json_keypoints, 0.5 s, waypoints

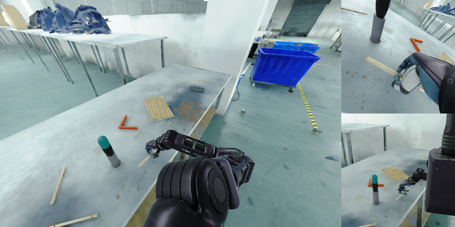R 292 -371 42, 9 21 -97, 92 -38 0, 1, tips 15 29 90, 15 47 92, 5 38 53, -9 35 47, -18 35 43. Base. Head -70 39. Camera 78 -84 607, 26 -73 -63, -94 -33 0
{"arm": {"points": [281.1, -395.4, 159.2, 282.0, -366.5, 42.3, 301.4, -374.5, 42.3], "thumb": [14.8, 28.9, 90.0], "index": [15.4, 47.1, 91.8], "middle": [5.4, 37.8, 52.8], "ring": [-8.6, 34.7, 47.3], "little": [-18.1, 35.0, 42.8]}, "base": [0.0, 0.0, 0.000], "head": [-1.230, 0.682]}

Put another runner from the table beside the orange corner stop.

{"arm": {"points": [282.2, -394.4, 184.7, 283.1, -365.8, 67.7, 301.6, -373.2, 67.7], "thumb": [17.3, 43.0, 81.8], "index": [18.4, 33.7, 83.7], "middle": [5.4, 36.5, 53.5], "ring": [-8.6, 35.7, 47.3], "little": [-17.7, 35.1, 42.6]}, "base": [0.0, -0.2, 0.000], "head": [-1.213, 0.686]}
